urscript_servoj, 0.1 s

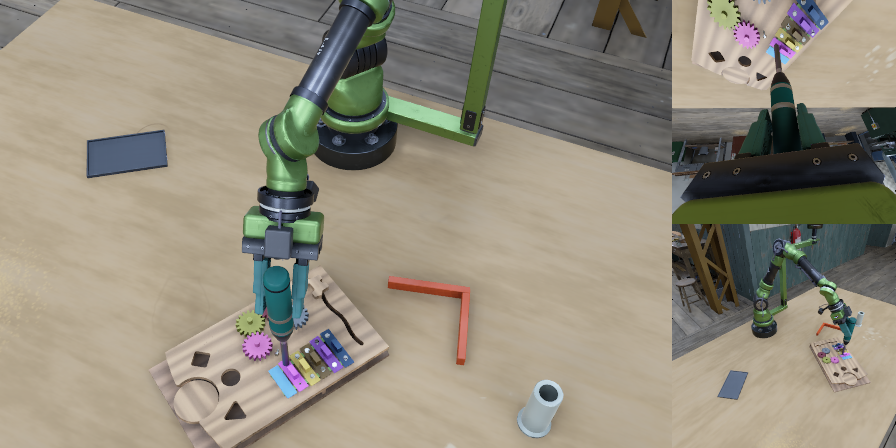R joints -55 24 -54 104 -125 -40 150, 502 116 197, 53 16 -83, -30 95 -1, 37. Camera 936 397 993, -57 -26 -78, -42 91 0
servoj([-0.9663, 0.4167, -0.9454, 1.8080, -2.1900, -0.6904, 2.6263])
rq_move(155)

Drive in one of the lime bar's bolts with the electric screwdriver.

servoj([-0.9625, 0.4197, -0.9412, 1.8077, -2.1847, -0.6859, 2.6201])
rq_move(255)
